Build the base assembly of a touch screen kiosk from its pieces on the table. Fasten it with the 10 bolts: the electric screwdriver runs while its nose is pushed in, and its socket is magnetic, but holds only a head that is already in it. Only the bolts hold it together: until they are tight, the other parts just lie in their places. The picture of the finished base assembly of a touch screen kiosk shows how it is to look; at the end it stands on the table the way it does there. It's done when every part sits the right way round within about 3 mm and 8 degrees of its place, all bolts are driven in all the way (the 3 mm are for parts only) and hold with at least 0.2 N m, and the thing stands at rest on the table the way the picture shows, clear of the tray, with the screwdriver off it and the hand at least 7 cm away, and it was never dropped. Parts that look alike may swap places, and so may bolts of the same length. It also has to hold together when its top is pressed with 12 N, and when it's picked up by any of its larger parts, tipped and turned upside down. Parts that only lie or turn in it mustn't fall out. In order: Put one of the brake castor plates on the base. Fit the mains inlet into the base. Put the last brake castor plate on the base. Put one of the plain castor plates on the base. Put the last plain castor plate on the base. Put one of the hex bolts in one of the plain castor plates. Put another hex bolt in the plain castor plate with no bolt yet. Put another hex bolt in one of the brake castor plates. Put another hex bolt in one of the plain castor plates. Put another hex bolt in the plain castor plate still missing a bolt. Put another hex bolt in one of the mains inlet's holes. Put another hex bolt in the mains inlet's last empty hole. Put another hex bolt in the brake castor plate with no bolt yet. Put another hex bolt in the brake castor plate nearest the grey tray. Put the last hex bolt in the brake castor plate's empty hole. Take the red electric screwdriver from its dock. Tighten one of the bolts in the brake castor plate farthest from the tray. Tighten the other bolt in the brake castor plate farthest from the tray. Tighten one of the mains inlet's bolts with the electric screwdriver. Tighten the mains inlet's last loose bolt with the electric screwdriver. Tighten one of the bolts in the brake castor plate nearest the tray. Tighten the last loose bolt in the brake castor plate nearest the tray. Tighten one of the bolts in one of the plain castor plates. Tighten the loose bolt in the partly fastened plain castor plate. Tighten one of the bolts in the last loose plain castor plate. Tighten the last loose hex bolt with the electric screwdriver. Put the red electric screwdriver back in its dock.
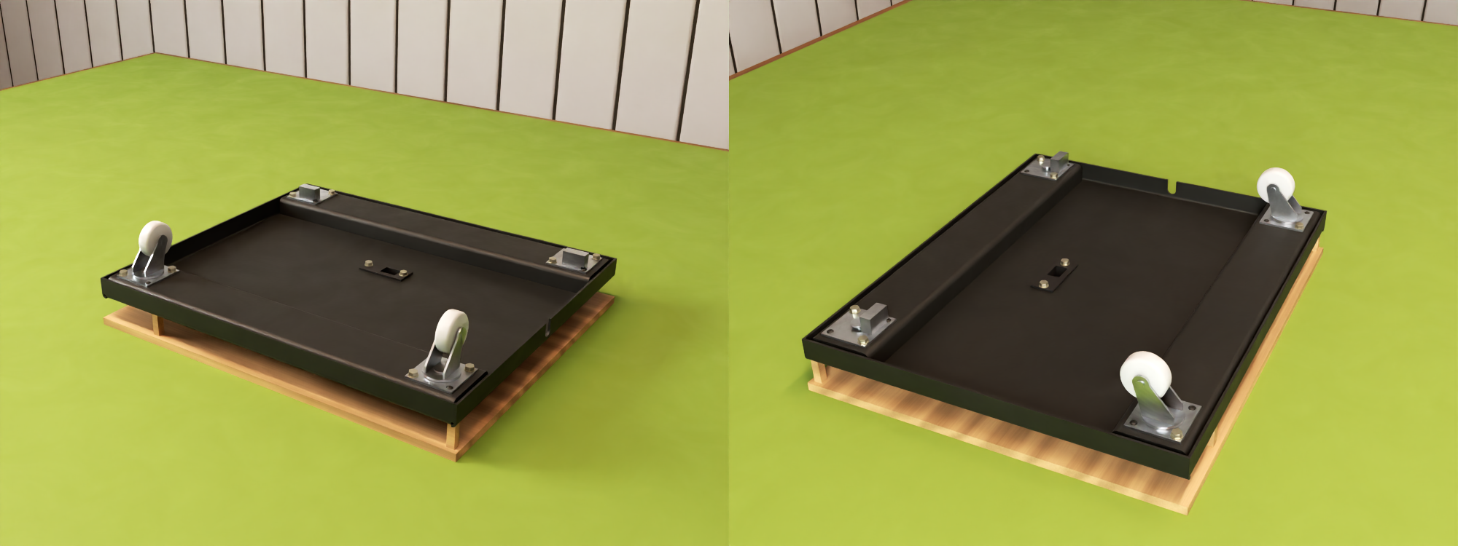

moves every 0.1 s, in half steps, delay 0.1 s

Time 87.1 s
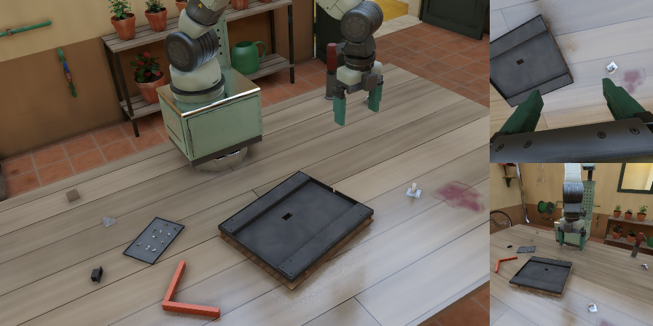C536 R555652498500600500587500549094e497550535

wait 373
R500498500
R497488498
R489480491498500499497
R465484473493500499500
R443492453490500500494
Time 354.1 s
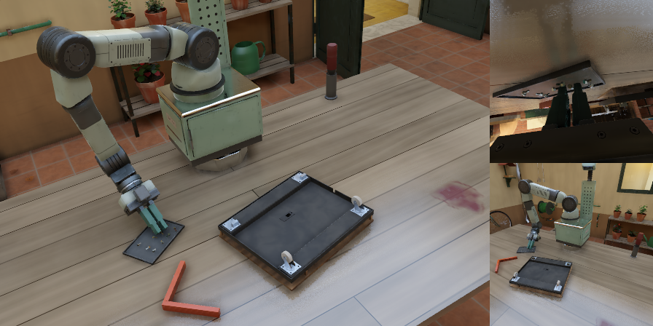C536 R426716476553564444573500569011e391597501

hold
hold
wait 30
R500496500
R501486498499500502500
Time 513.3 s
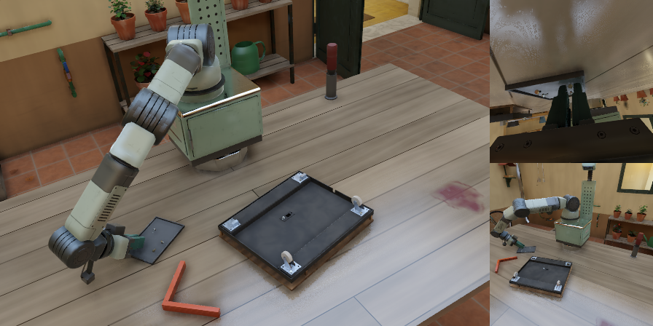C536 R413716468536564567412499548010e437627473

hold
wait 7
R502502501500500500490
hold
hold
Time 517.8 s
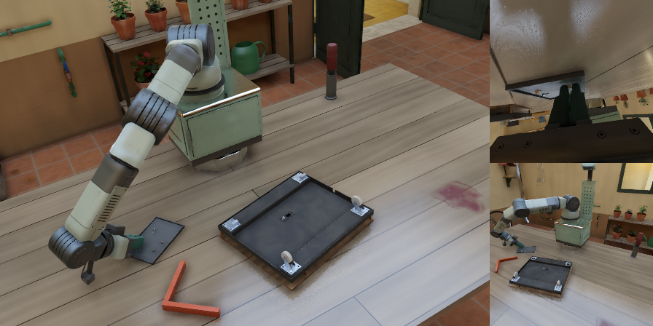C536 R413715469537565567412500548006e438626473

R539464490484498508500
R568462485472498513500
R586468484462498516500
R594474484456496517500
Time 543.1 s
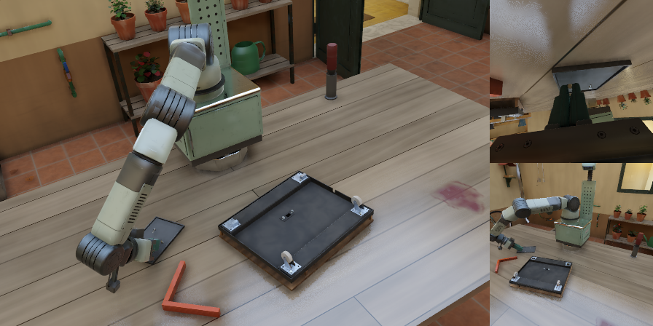C536 R425712463524566571404505528006e449623472

R536474503473464466500
R538480504473460463500
R538482500471458462500
R538484497471458462500
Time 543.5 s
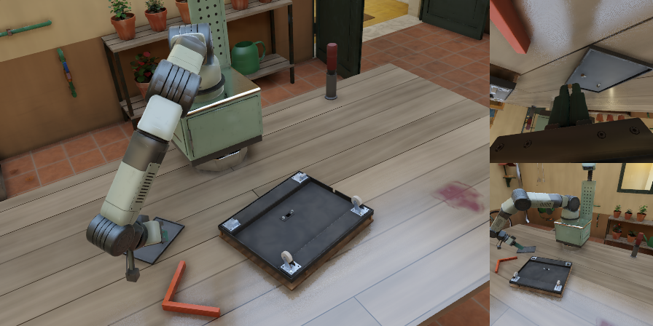C536 R433707463523573564406533496006e454608473

R537486498471458465500
R536486500472456468500
R536486500472454468500
R536488500472454468500
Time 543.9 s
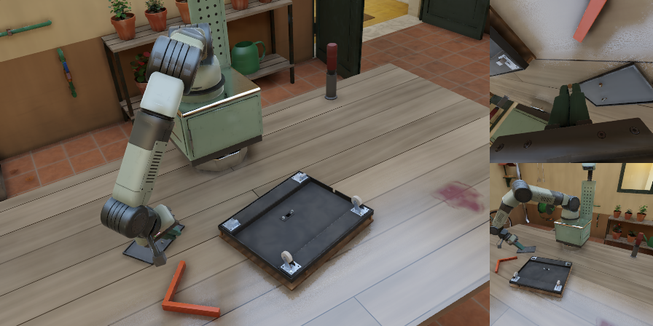C536 R441705463523580555424550459006e456597476

R534490499472454471500
R534490499473452473500
R534490501473450473500
R535492504473450473500
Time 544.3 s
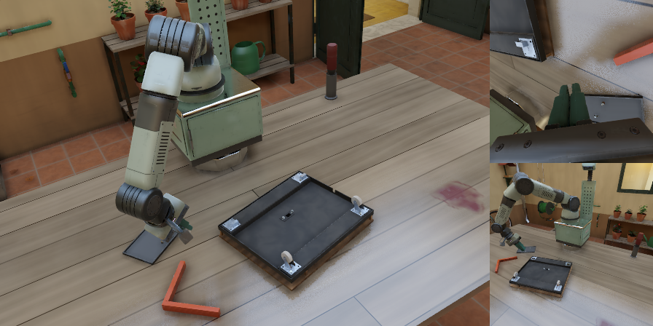C536 R448703463522586547455551427006e456587480

R535494504473450473500
R535494504473450476500
R536494503473450479500
R534494501472448481500
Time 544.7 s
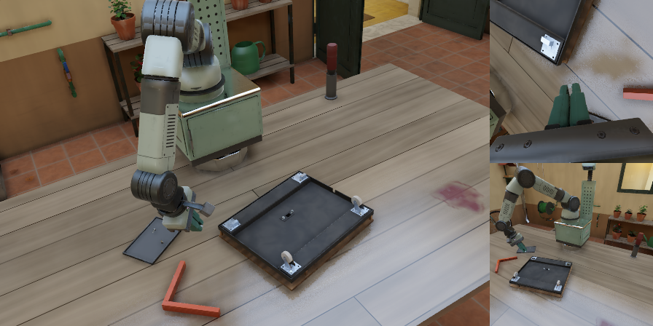C536 R455701463522590537494539408006e455579484

R534496501474446482500
R534498499474448482500
R536500500474446485500
R533500500475446486500
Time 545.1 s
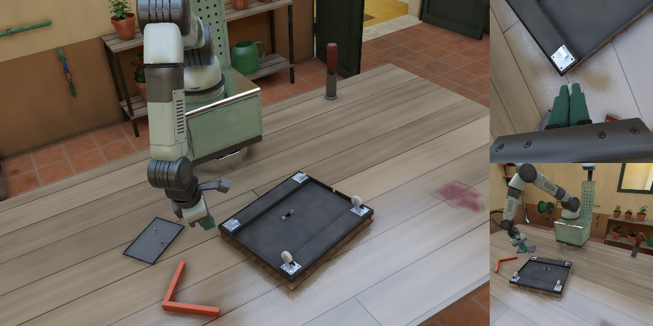C536 R463701463521594527535519408006e453574487

R536506503474446487500
R536514503476450489500
R531520506483464492500
R517524508492482497500
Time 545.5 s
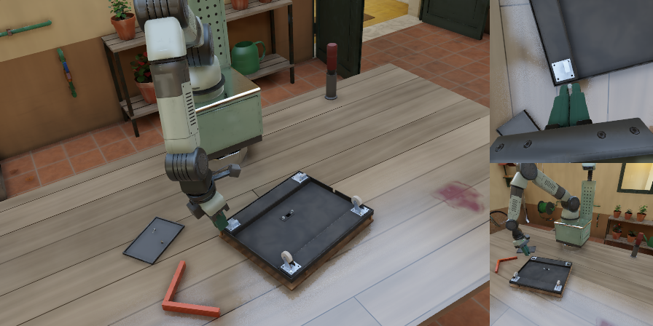C536 R470704464520596519565501424006e452573487

R508516506
hold
hold
R500502500500500500500
hold
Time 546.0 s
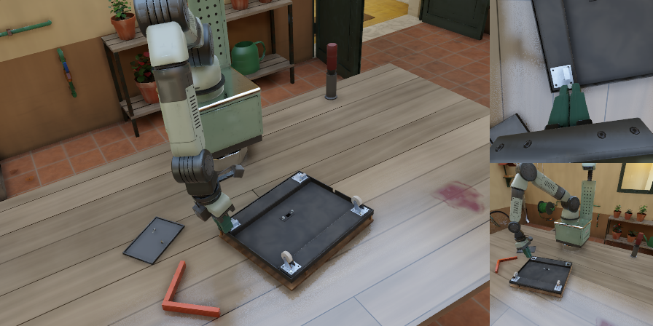C536 R471706465520596518567500426006e452575487

R500500500
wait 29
R502502501
R503504502
R503506502
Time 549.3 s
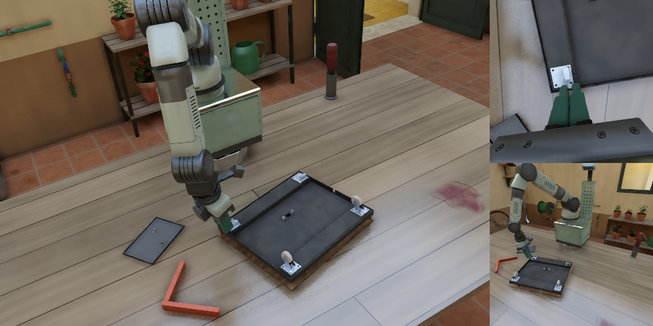C536 R471706465520596518568500426006e453575486

R503506500
R503504500
R502504501
R500504500
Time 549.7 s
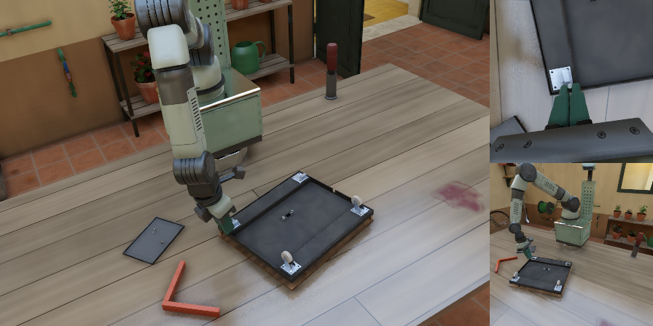C536 R472707465520596518568500426006e453576486

R500504500
R500504500
R500504500
R500504500
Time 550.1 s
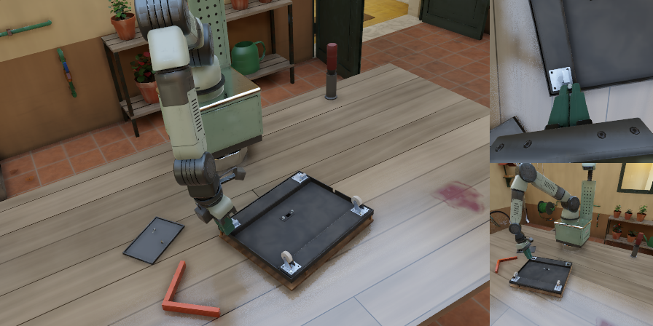C536 R472708465520596518568500426006e453576485

R500504500
hold
hold
hold
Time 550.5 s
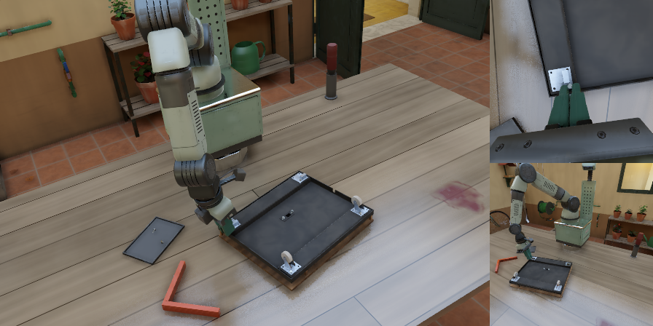C536 R472709465520596518568500426006e453577485

hold
hold
hold
R500502500
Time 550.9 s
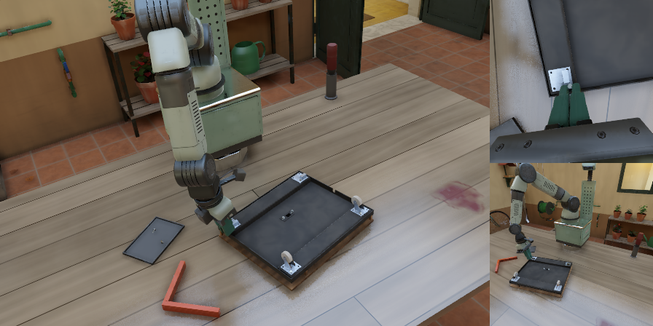C536 R472709465520596518568500426006e453577485

R500504500500500500514
R500504500500500500504
hold
R500500500
